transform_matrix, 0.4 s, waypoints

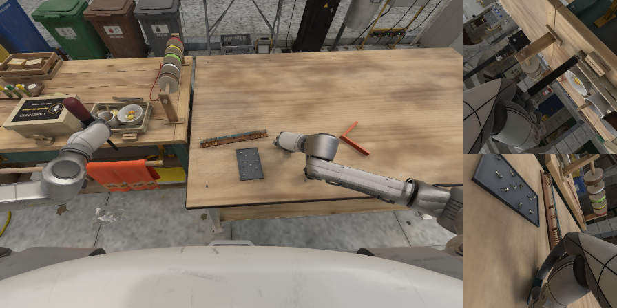R 571 -231 12, 40 -22 -89, 48 88 0, 5, tips 17 35 123, 18 65 124, 7 47 75, -11 44 66. L 520 458 236, 70 71 -10, -70 71 11, 0, tips 23 -66 114, 22 -45 69, 6 -43 69, -11 -39 64. Base. Head 0 58. Camera 123 1 683, 53 0 -85, 0 -100 0
right matrix: -0.777 0.482 0.404 0.571 0.427 0.876 -0.224 -0.231 -0.462 -0.002 -0.887 0.012; gripper: 0.005; thumb: 0.017 0.035 0.123; index: 0.018 0.065 0.124; middle: 0.007 0.047 0.075; ring: -0.011 0.044 0.066
left matrix: -0.152 -0.696 0.701 0.520 0.007 0.709 0.705 0.458 -0.988 0.112 -0.103 0.236; gripper: 0.000; thumb: 0.023 -0.066 0.114; index: 0.022 -0.045 0.069; middle: 0.006 -0.043 0.069; ring: -0.011 -0.039 0.064
base: 0.000 0.000 0.000
head: 0.000 1.013

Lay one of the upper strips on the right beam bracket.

right matrix: -0.645 0.486 0.590 0.570 0.357 0.874 -0.329 -0.231 -0.676 -0.002 -0.737 0.010; gripper: 0.002; thumb: 0.017 0.037 0.121; index: 0.019 0.063 0.123; ring: -0.011 0.044 0.067
left matrix: -0.156 -0.696 0.700 0.520 0.001 0.709 0.705 0.458 -0.988 0.111 -0.110 0.236; thumb: 0.024 -0.070 0.112; index: 0.022 -0.048 0.064; middle: 0.006 -0.052 0.066; ring: -0.011 -0.046 0.057
